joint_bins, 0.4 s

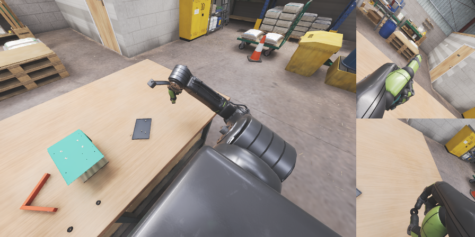R joints 13 52 3 124 30 -105 53, 420 -416 931, 0 0 -100, 79 -61 0, 3, tips 18 34 106, 19 60 107, 6 45 63, -10 43 56, -22 42 51. L joints 26 45 -3 112 60 -44 84, 568 238 1123, 46 -88 -13, -88 -47 2, 0, tips 65 -96 80, 22 -36 65, 5 -34 70, -11 -34 72, -28 -40 76. Torso joints 398. Base. Head -49 49. Camera 73 -64 1363, 43 -49 -76, -75 -66 0

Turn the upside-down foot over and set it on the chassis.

126 128 130 127 129 130 127 2 128 128 128 128 128 128 128 128 128 128 128 128 128 128 128 129 127 127 129 126 127 130 0 128 128 128 128 128 128 128 128 128 128 128 128 128 128 128 128 128 208 128 128 128
